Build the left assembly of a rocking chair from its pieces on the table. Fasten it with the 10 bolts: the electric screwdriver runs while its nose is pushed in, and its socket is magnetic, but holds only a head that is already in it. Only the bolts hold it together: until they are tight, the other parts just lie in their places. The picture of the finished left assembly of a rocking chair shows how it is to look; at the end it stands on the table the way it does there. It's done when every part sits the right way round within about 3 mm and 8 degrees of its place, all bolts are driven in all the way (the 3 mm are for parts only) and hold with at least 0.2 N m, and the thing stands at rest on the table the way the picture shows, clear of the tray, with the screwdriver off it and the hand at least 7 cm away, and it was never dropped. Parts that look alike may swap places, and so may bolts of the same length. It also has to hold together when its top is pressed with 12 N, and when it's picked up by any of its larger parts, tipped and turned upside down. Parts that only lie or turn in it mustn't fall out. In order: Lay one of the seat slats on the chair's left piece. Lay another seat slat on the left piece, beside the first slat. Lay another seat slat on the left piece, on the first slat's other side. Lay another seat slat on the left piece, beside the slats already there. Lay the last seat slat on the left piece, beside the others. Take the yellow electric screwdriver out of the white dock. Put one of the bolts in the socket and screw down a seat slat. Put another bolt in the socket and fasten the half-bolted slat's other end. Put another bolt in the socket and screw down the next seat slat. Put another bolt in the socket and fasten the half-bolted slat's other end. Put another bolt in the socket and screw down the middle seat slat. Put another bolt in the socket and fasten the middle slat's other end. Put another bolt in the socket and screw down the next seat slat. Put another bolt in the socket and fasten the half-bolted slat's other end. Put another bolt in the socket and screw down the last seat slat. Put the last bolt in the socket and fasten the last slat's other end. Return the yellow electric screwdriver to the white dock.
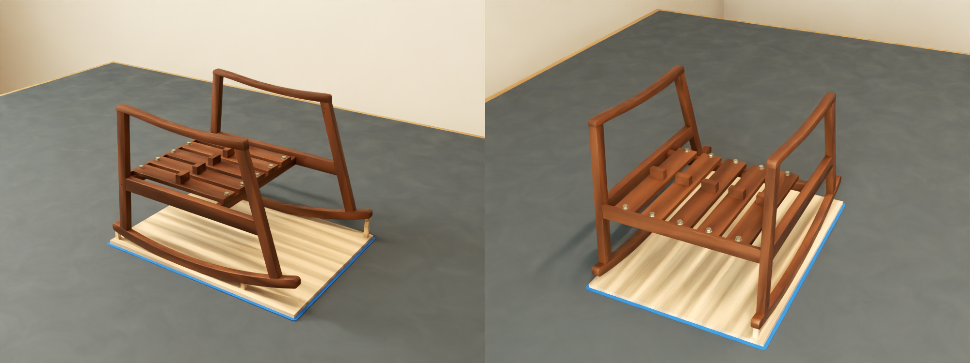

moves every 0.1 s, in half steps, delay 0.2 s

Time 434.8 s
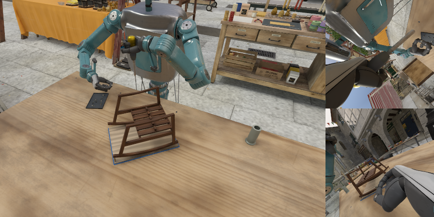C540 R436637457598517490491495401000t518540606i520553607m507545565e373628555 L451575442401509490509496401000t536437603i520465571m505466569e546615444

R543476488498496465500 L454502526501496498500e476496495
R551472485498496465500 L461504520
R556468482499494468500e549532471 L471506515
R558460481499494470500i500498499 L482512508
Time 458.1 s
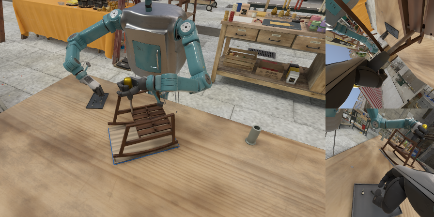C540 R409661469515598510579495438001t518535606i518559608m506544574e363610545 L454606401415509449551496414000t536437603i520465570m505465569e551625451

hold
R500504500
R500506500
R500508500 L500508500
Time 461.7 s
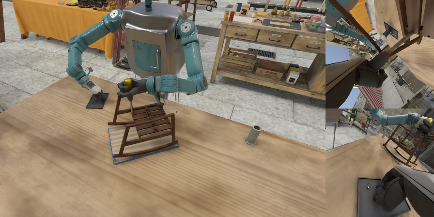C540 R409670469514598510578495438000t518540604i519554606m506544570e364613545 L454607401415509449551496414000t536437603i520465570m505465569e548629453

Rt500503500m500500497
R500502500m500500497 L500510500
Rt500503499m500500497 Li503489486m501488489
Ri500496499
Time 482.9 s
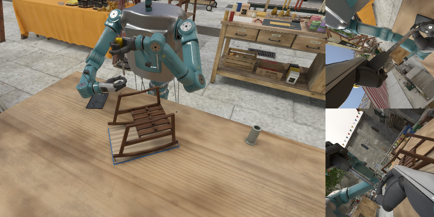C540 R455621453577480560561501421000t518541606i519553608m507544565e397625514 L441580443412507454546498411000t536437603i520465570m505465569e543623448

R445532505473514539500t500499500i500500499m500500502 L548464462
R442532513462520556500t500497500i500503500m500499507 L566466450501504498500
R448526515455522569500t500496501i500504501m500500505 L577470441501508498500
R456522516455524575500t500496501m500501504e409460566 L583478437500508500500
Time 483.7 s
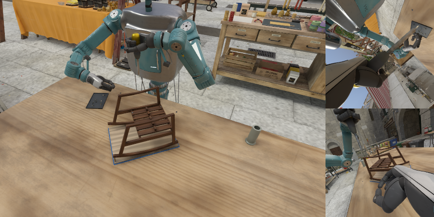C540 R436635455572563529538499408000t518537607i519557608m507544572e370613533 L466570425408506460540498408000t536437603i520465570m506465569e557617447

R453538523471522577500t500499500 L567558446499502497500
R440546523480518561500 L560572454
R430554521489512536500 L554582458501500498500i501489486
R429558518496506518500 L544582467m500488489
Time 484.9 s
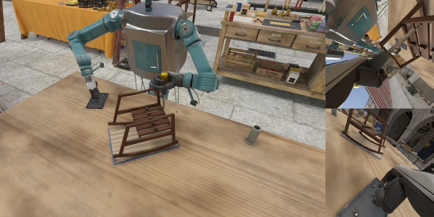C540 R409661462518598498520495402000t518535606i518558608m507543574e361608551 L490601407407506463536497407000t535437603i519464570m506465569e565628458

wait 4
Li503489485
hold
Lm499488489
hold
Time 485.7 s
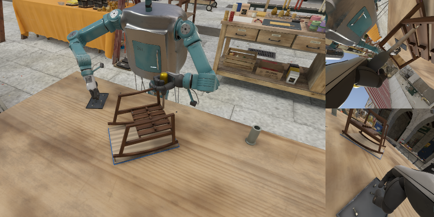C540 R409661462518598498520495402000t518535606i518558608m507543574e361608551 L490601407407506463536497407000t536437603i520464570m506465569e565628458

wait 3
Lm500488489
hold
hold
Li502489485
Lm501488488
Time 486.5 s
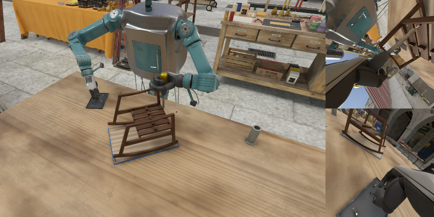C540 R409661462518598498520495402000t518535606i518558608m507543574e361608551 L490601407407506463536497407000t536437603i520464570m505465569e565628458

hold
hold
hold
hold
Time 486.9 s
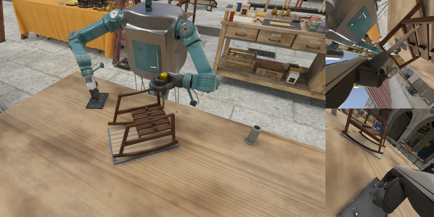C540 R409661462518598498520495402000t518535606i518558608m507543574e361608551 L490601407407506463536497407000t536437603i520464570m506465569e565628458

hold
Lm500488489
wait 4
L500500500
L500502500
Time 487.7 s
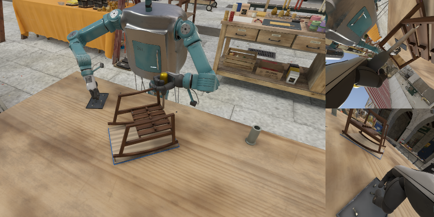C540 R409661462518598498520495402000t518535606i518558608m507543574e361608551 L490601407407506463536497407000t536437603i520464570m506465569e565628458

L500504500
L500504500
L500504500m499488489
hold
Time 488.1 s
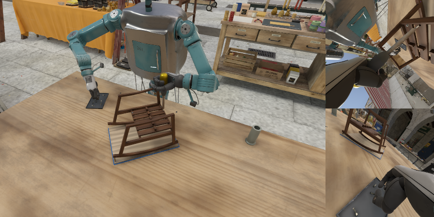C540 R409661462518598498520495402000t518535606i518558608m507543574e361608551 L490602407407506463536497407000t536437603i520464570m506465569e564628458

L500502500
L500502500
L500504500
hold
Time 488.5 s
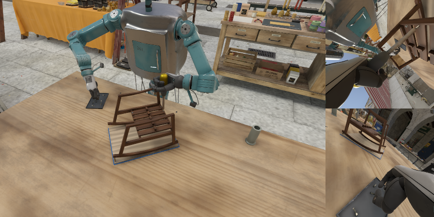C540 R409661462518598498520495402000t518535606i518558608m507543574e361608551 L490603406407506463536497407000t536437603i520464570m505465569e564628458

L498502499i501489485
L498502499m501488489
L499502502
L501504503
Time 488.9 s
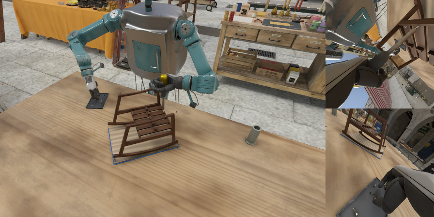C540 R409661462518598498520495402000t518535606i518558608m507543574e361608551 L489603406407506463536497407000t535437603i519464570m505465569e564628458

Li502490485
L499502502
L499502502
L500502500m500488488
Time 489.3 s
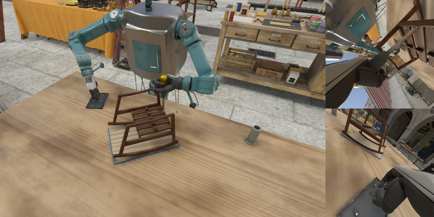C540 R409661462518598498520495402000t518535606i518558608m507543574e361608551 L490604407407506463536497407000t535437603i519464570m506465569e564629459

L502502501
Li502490485
hold
hold
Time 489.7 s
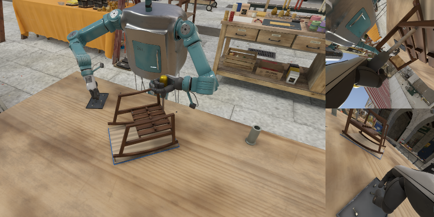C540 R409661462518598498520495402000t518535606i518558608m507543574e361608551 L490605407407506463536497407000t535437603i519464570m505465569e564629459

hold
hold
L500500500
Li503490485
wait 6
Lm500488489
Li502490485
hold
hold
hold
hold
L500502500
L500506500
hold
L500506500
L500506500
hold
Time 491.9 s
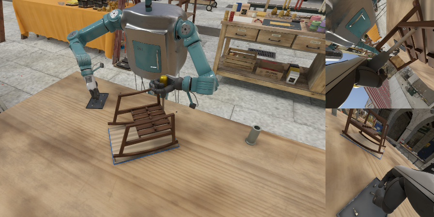C540 R409661462518598498520495402000t518535606i518558608m507543574e361608551 L490605407407507463536497407000t536437603i520464570m505465569e564629459

L502508501
hold
hold
hold
hold
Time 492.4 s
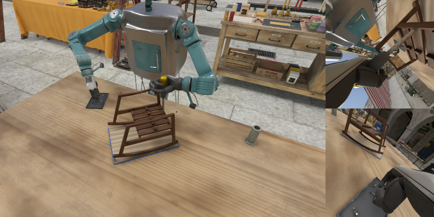C540 R409661462518598498520495402000t518535606i518558608m507543574e361608551 L490605407407507463536497407000t536437603i520464570m505465569e564629459

hold
hold
hold
hold
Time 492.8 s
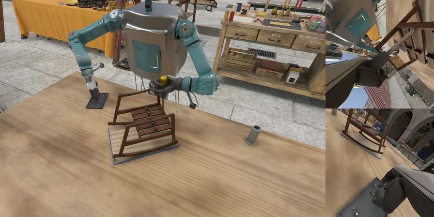C540 R409661462518598498520495402000t518535606i518558608m507543574e361608551 L490605407407507463536497407000t536437603i520464570m505465569e564629459

L500506500e469520503
R500502500
R500508500 L498508499
R502510501 Lm501488489
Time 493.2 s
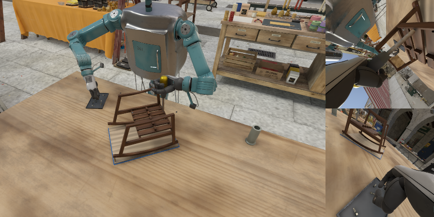C540 R409661462518598498520495402000t518535606i518558608m507543574e361609551 L490606407407507463536497407000t536437603i520464570m505465569e561631459

R502510501
R500510500
R501512498500502500500 Li502490485
R501512498 L502506501
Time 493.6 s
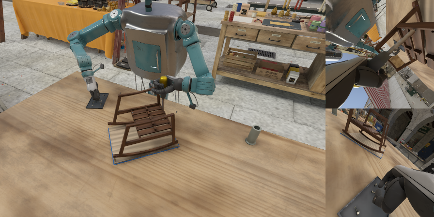C540 R409663463518598499520495402000t518535606i518558608m507543574e361609551 L489606407407507463537497407000t536437603i520464570m506465569e561631459

R501510498 L502508501
R500510500 Lm500488489
R500510500
R500510500
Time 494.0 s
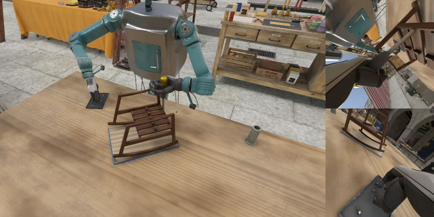C540 R409665462518598498519495402000t518535606i518558608m507543574e362611551 L490606407407507463536497407000t536437603i520464570m506465569e561632460

R501510498
R503510499 L500508500
R503510499
R500510500
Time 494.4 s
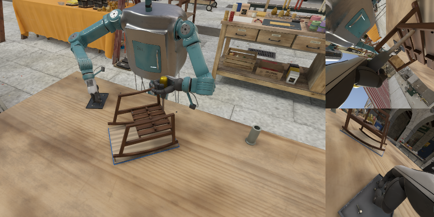C540 R409667462518598498519495402000t518535606i518558608m507543574e362612551 L490606407407507463537497407000t536437603i520464570m506465569e561632460

R498508499
R498508499
R501506498
R500500500
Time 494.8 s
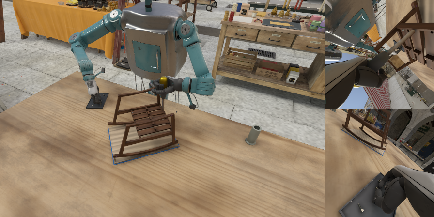C540 R409669462518598498519495402000t518536606i518558608m507543574e363612551 L490606407407507463537497407000t536437603i520464570m506465569e561632460

L501508498
hold
hold
hold
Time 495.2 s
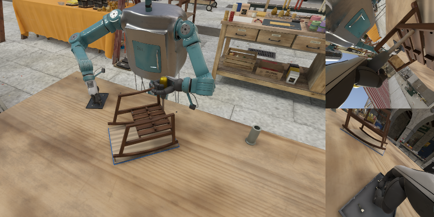C540 R409669462518598498519495402000t518535606i518558608m507543574e363612551 L490607407407507463537497407000t536437603i520464570m506465569e561632460

hold
hold
R500502500
R500504500t500501501i500499500
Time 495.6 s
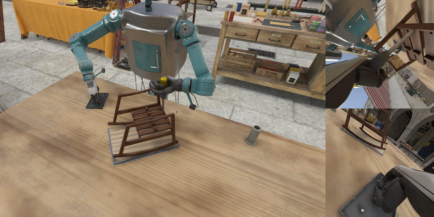C540 R409669462518598498519495402000t518535606i518558608m507543574e363612551 L490607407407507463537497407000t536437603i520464570m506465569e561632460

R500506500t500502499i501497498 L501508503
Rt500504499i501496498m500500497 L501508503
Rt500505498i501495497
R501506498m500500497
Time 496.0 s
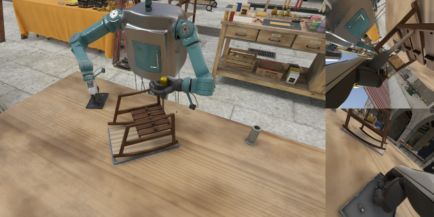C540 R409669463518598498519495402000t518537605i519556607m507543573e363612551 L490607407407507463537497407000t536437603i520465570m505465569e561632460

Ri500497499m500500497
Rt500502499m500500497
Rm500500497 L501508498
Rt500503499i500497499m500500497
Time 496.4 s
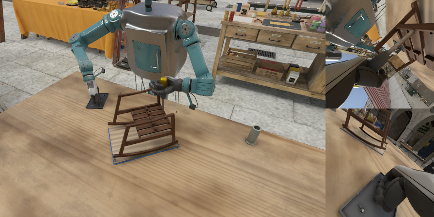C540 R409670462518598498519495402000t518540604i519553606m507543569e363613551 L490607407407507463537497407000t536437603i520465570m505465569e561632460

Rm500500497 L500508500
R500502500m500500497
Rm500500497
Rm500501498
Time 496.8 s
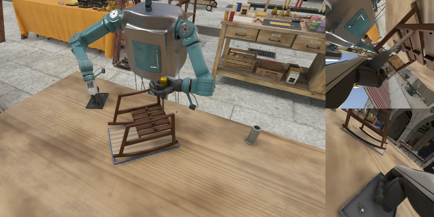C540 R409670462518598498519495402000t518540604i519553606m507543566e363612551 L489607407407507463537497407000t536437603i520465570m505465569e560632460

Ri500496498
Ri501496498m500501499
Rm500501499
hold
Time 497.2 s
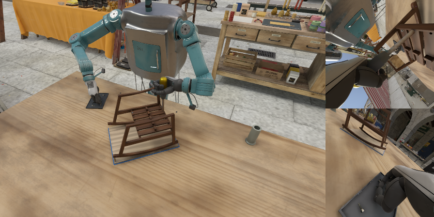C540 R409670462518598498519495402000t518540604i519553606m507544563e363612551 L489607407407507463537497407000t536437603i520465570m505465569e560632460

hold
R500502500t500503500i500497499
R500494500t500502500i500498499 L503502499i502489485
R500488500t500501500 L503498499
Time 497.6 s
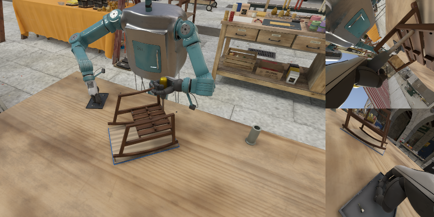C540 R409670462518598498519495402000t518540604i519553607m507545563e363612551 L489607407407507463537497407000t536437603i520465570m505465569e560632460

R501482498i500499499m500500501 L503494499
R501480498m500499502 L502490501
R500484500t500500501m500499503 L502486501
R499490502i500499500m500499503 L501478503
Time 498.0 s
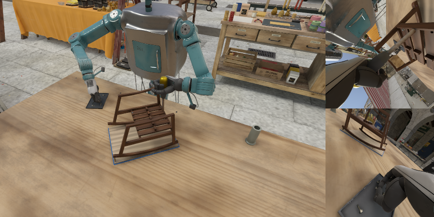C540 R409666462518598498519495402000t518540605i519553607m507545563e362611551 L490606407407507463536497407000t536437603i520465570m506465569e560632459

R501494503m500500503 L501480503
R502496501t500501500 L500488500
Rm500500502
hold
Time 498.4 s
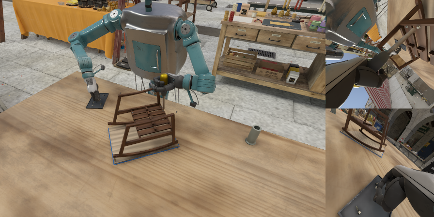C540 R409665463518598498519495402000t518540606i519553607m507544567e362611551 L490602407407506463537497407000t536437603i520465570m506465569e560630458

hold
Rm500500501
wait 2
R500500500
Rt500501499
hold
Li502489486
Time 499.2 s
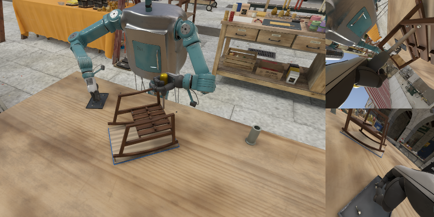C540 R409664462518598498519495402000t518540606i519553607m507544569e362611551 L490602407407506463536497407000t536437603i520465570m506465569e560630458

hold
hold
hold
hold
